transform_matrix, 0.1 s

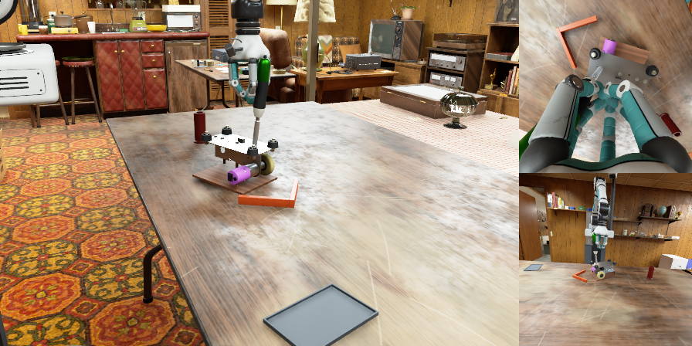R 593 67 226, -1 -5 -100, 18 98 -5, 9, tips 0 -20 145, 2 -8 139, 5 1 137, 2 12 143, -6 4 139. Base. Camera 171 -961 437, 38 86 -35, 92 -40 0
matrix: -0.983 0.182 -0.010 0.593 0.183 0.982 -0.046 0.067 0.001 -0.047 -0.999 0.226; gripper: 0.009; thumb: 0.000 -0.020 0.145; index: 0.002 -0.008 0.139; middle: 0.005 0.001 0.137; ring: 0.002 0.012 0.143; little: -0.006 0.004 0.139
base: 0.000 0.000 0.000

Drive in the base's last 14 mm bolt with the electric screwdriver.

matrix: -0.983 0.183 -0.015 0.593 0.184 0.982 -0.041 0.067 0.007 -0.043 -0.999 0.223; gripper: 0.000; thumb: 0.000 -0.005 0.137; index: -0.005 0.001 0.133; middle: -0.002 -0.002 0.134; ring: 0.004 -0.006 0.132; little: 0.004 0.000 0.133
